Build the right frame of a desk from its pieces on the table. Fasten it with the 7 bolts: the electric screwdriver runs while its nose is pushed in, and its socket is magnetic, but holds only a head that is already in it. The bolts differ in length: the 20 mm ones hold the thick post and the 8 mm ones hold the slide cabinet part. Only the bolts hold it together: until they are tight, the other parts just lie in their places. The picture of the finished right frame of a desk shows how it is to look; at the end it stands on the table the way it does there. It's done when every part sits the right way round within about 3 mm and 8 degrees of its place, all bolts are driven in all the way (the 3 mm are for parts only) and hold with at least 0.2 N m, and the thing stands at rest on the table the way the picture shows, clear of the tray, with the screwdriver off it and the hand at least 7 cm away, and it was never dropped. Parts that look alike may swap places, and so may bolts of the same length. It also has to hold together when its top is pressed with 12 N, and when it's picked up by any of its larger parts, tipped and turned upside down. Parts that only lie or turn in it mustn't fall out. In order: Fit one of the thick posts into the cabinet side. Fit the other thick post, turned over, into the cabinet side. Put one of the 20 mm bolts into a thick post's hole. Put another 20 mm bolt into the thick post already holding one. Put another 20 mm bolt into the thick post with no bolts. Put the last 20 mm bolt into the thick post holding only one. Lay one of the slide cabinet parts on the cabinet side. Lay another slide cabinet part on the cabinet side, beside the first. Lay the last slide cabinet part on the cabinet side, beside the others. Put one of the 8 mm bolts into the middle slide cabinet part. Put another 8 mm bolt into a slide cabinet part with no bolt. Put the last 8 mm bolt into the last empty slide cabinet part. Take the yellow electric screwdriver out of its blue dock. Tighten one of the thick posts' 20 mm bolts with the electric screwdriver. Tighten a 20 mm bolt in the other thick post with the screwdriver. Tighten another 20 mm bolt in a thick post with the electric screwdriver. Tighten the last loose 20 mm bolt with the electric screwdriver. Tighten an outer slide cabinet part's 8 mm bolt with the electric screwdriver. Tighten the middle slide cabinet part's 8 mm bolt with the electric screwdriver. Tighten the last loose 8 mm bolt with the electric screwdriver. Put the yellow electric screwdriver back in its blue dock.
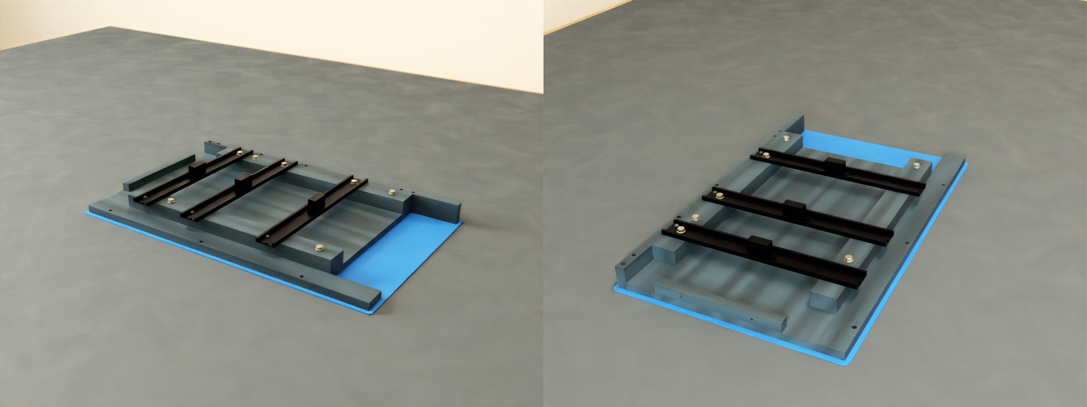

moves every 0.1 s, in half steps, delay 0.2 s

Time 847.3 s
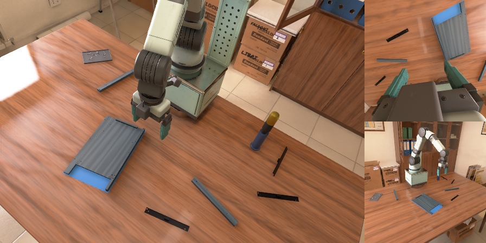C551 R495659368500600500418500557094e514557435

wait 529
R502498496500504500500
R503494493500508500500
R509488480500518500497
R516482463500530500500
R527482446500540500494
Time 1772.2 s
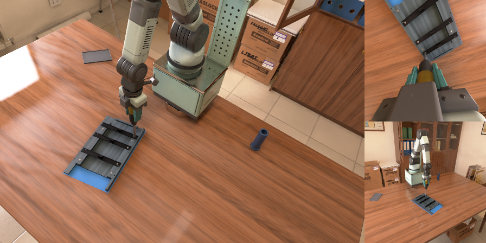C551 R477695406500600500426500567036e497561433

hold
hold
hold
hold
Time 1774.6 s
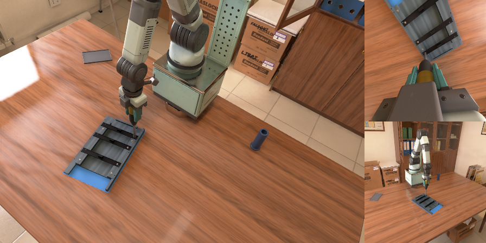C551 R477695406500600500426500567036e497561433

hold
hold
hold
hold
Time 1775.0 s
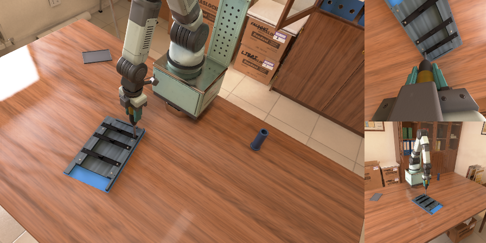C551 R477695406500600500426500567036e497561433

hold
hold
hold
hold
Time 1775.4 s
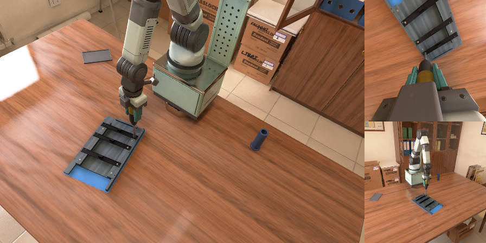C551 R477695406500600500426500567036e497561433

hold
hold
hold
hold
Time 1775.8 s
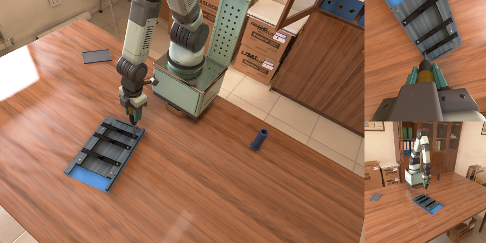C551 R477695406500600500426500567036e497561433

hold
hold
hold
hold
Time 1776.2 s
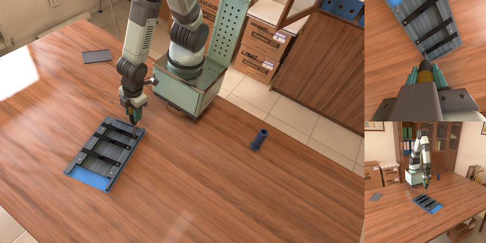C551 R477695406500600500426500567036e497561433

hold
hold
hold
hold
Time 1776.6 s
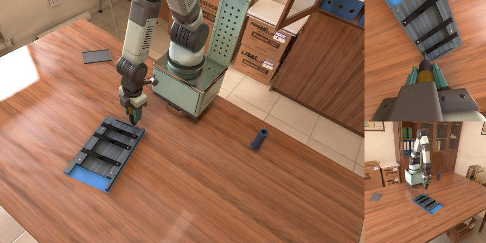C551 R477695406500600500426500567036e497561433

hold
hold
hold
hold
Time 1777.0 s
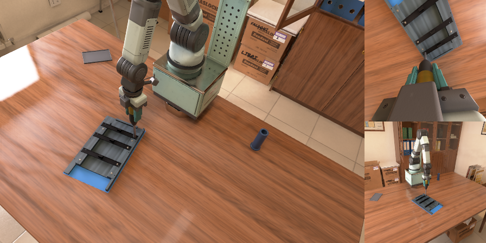C551 R477695406500600500426500567036e497561433

hold
hold
hold
hold
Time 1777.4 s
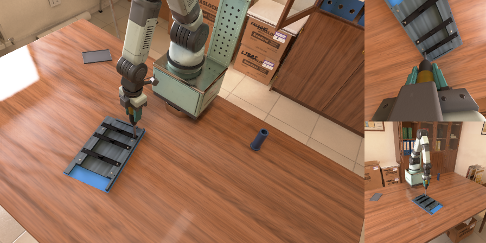C551 R477695406500600500426500567036e497561433

hold
hold
hold
hold
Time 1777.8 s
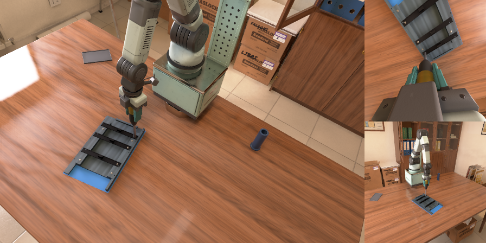C551 R477695406500600500426500567036e497561433

hold
hold
hold
hold
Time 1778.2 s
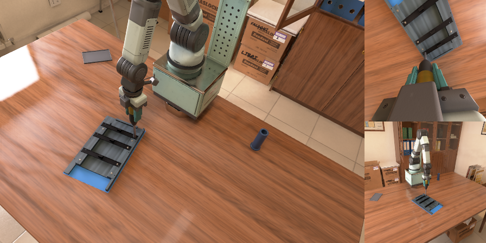C551 R477695406500600500426500567036e497561433

hold
hold
hold
hold
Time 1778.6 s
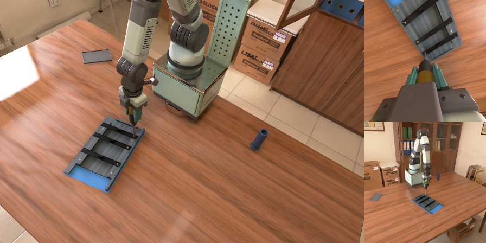C551 R477695406500600500426500567036e497561433

hold
hold
hold
hold
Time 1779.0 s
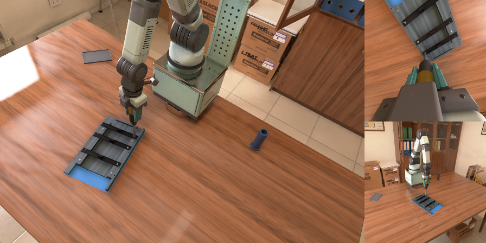C551 R477695406500600500426500567036e497561433

hold
hold
hold
hold
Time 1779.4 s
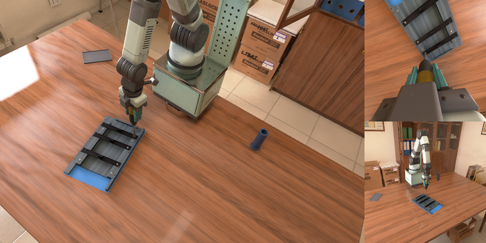C551 R477695406500600500426500567036e497561433

hold
hold
hold
hold
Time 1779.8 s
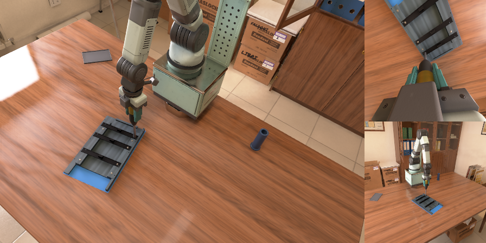C551 R477695406500600500426500567036e497561433

hold
hold
hold
hold
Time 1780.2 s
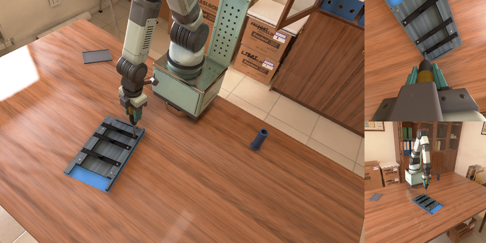C551 R477695406500600500426500567036e497561433

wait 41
R502504501
R500502500
R500496500
R500486500
R502472501
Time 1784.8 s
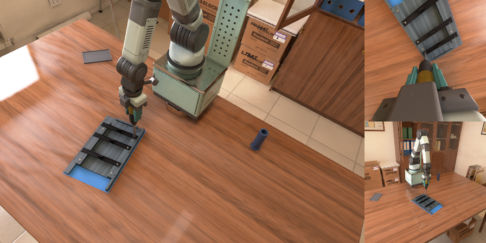C551 R477694406500600500426500567036e498561433

R502456501
R506440496
R514428493
R533422490
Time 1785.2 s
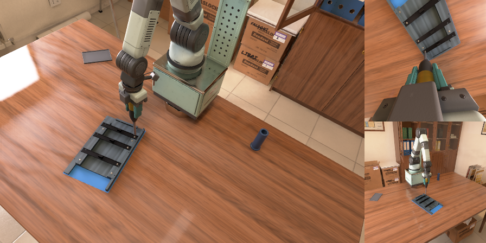C551 R477686406500600500426500567036e502557439

R549424486500502500500
R568430483
R579440484
R589450486
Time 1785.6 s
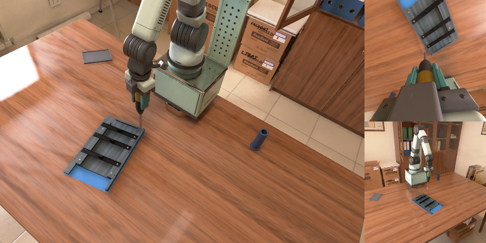C551 R487670404500600500426500568036e514551452

R592460487
R596466489500502500500
R602470489
R604474490
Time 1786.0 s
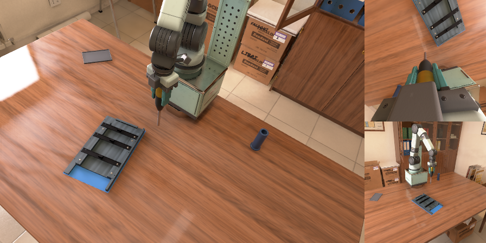C551 R506661401499600500427500568036e521549461

R605478493
R603482492
R606484491
R607488493501502498500
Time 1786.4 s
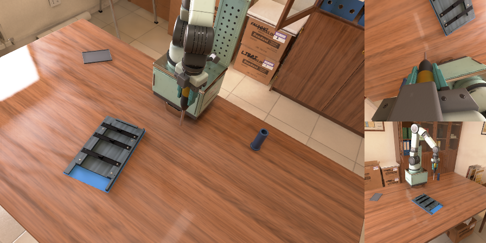C551 R528657399499600500427499568036e525549464

R606492497
R606494497
R604494496
R601496497
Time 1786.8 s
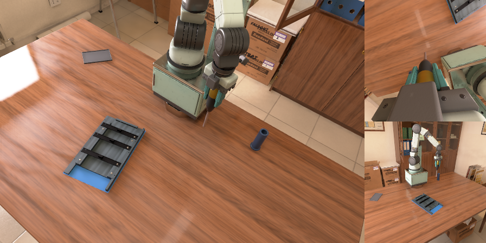C551 R550655398499600500428499569036e527549460

R602498500
R607500504498502499500
R605502510
R604504516
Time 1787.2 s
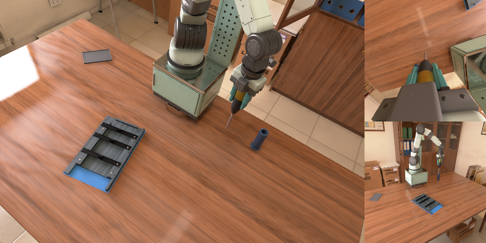C551 R572655398499600500428500570036e531551452

R604506521
R600508525
R600512530
R588520529
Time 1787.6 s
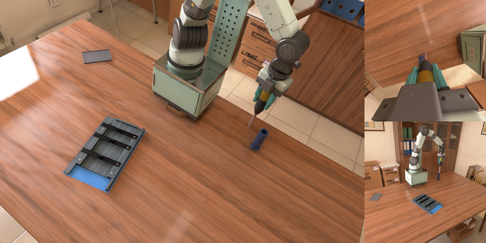C551 R593656402499600500428500570036e538554443

R573526527501502498500
R552532522
R531532513
R515528506500500500500
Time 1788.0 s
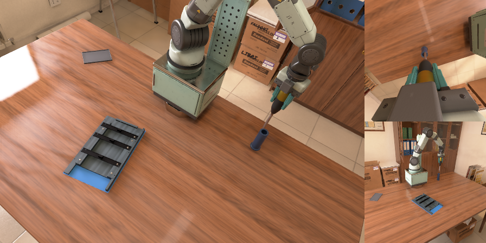C551 R609662408500600500429500570036e547558437

R504518502
R500508500
hold
hold
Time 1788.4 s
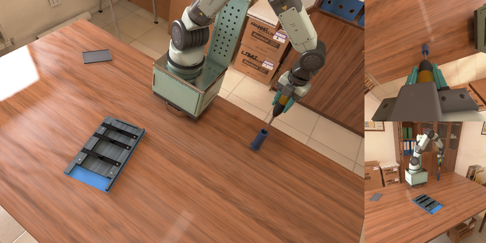C551 R611667409500600500429500570036e550560435

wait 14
R502502501
R503508503
R504518506
R505530504
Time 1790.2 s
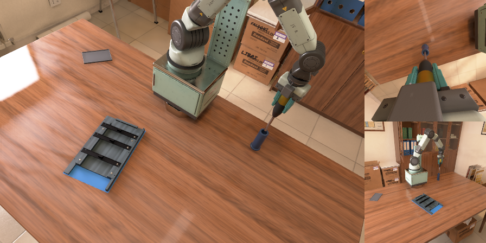C551 R611668409500600500429500570036e551561434

R506544502
R504554502
R501564503
R500572500
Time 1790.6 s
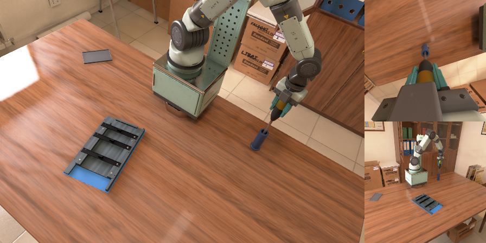C551 R612677410500600500429500570036e555564431

R500568500
R498556499
R499536502
R500520500
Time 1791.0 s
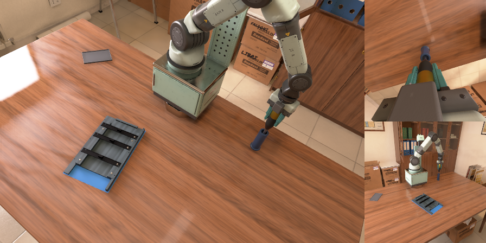C551 R612691410500600500429500570036e562570426

hold
hold
hold
hold
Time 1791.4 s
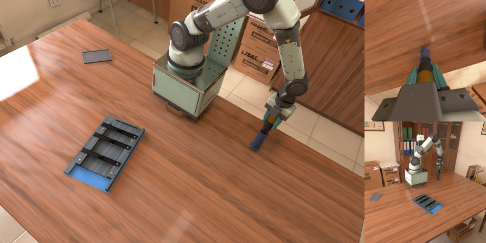C551 R612694410500600500429500570036e563571425

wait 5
R500500500
hold
R500502500
hold
R500500500
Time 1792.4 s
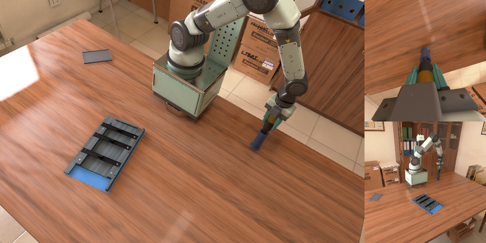C551 R612694410500600500429500570036e564572425

R500500500
R499502502
hold
R500500500
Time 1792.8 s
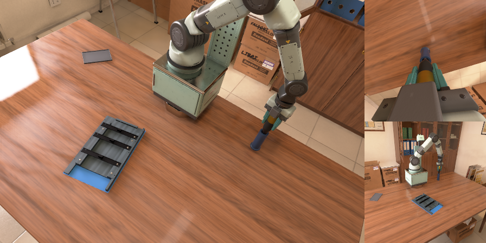C551 R612695410500600500429500570036e564572425

R501502498
R500502500
R500502500
R500500500
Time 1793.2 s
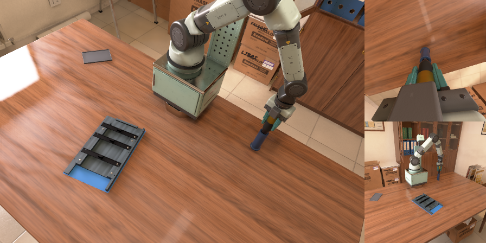C551 R612696410500600500429500570036e564572425

R500500500
R500500500
R500502500
hold
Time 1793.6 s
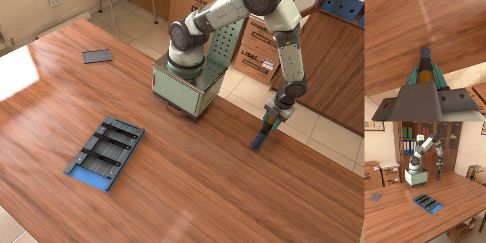C551 R612696410500600500429500570036e565573424

hold
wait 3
Re524492534
hold
hold
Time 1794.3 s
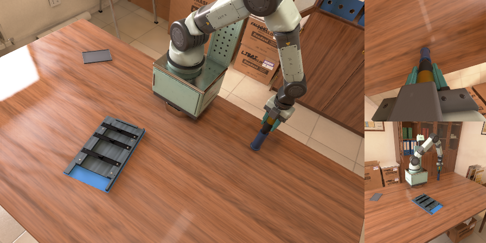C551 R612697410500600500429500570036e567572427

hold
R500500500
R500502500
hold
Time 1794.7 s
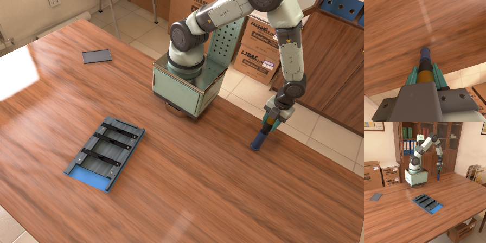C551 R612697410500600500429500570036e568572429

R500500500
R500500500
R500502500
hold
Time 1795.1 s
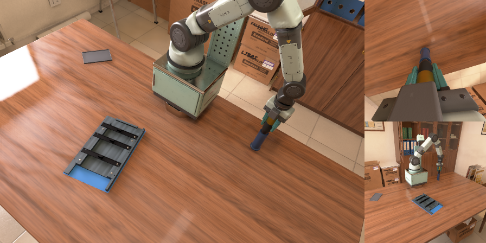C551 R612697410500600500429500570036e568572428

hold
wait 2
Re508498512
hold
hold
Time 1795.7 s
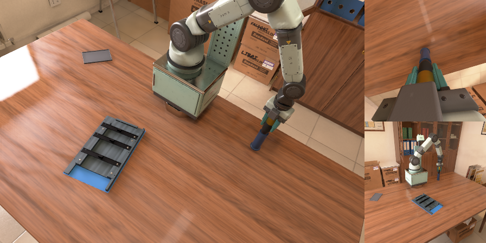C551 R612698410500600500429500570036e569572429

R500500500500500500515
R500500500500500500503
R500500500500500500513
hold
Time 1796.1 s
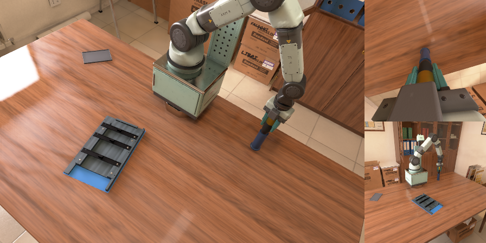C551 R612698410500600500429500570036e569572430

R499500502500500500512
hold
R500500500500500500504
hold
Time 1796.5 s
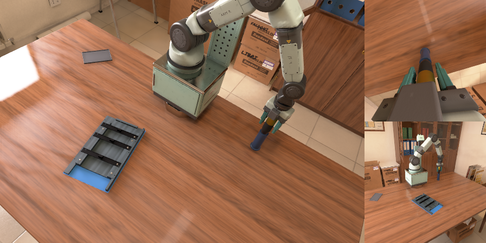C551 R612698410500600500429500570058e569572430

hold
hold
Re492502488
Re486504481
R500496500
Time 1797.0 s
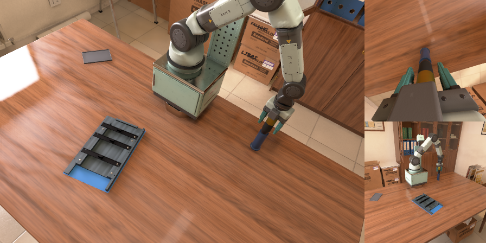C551 R612698410500600500429500570062e569572429

R500488500
R500474500
R500460500
R502444501
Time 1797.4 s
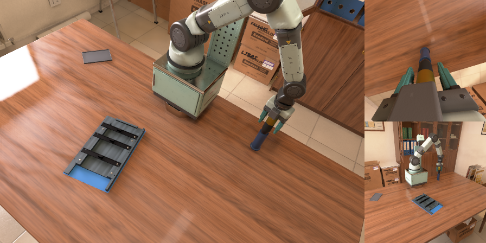C551 R612696410500600500429500570062e566571428

R500430500e459470515
R501422498
R501424498e455472513
R502438501
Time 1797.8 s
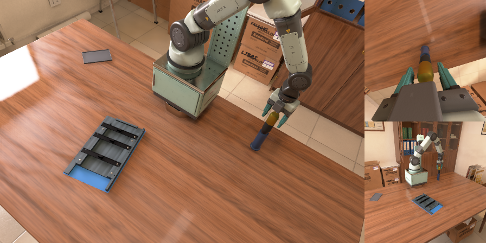C551 R612683410500600500429500570062e559565432

R500458500
R499478502
hold
hold
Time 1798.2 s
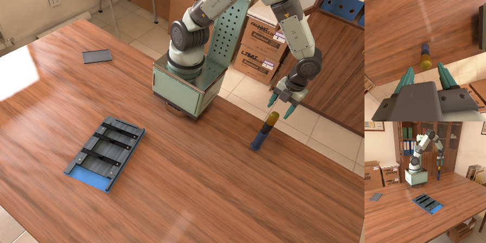C551 R612672410500600500429500570062e554562435

hold
hold
hold
hold
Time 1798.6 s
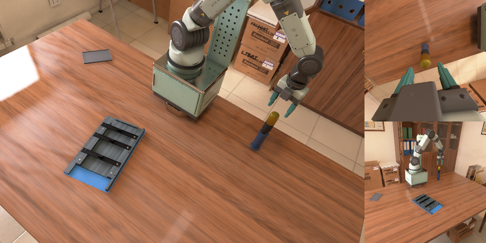C551 R612671410500600500429500570062e554562435

hold
hold
hold
hold
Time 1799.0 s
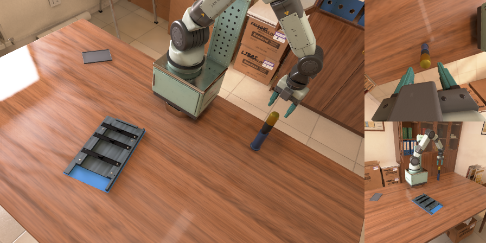C551 R612671410500600500429500570062e554562435

done
